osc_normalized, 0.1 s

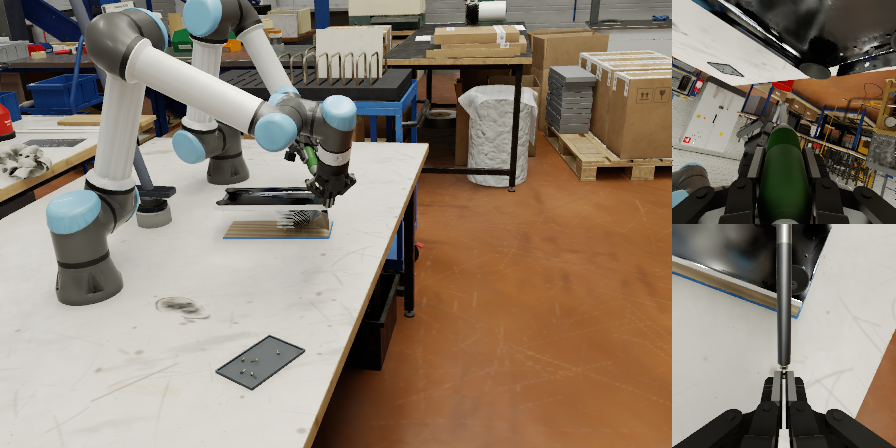R 581 -146 155, -24 41 -88, 87 50 0, 2. L 493 10 214, 46 -78 -42, 72 60 -34, 30. Camera 982 -1584 703, -24 89 -38, 97 24 -4

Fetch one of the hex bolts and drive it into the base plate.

[-0.001, 0.001, -0.003, 0.000, 0.000, 0.000, 1.00, 0.000, 0.000, 0.000, 0.000, 0.000, 0.000, 1.00]
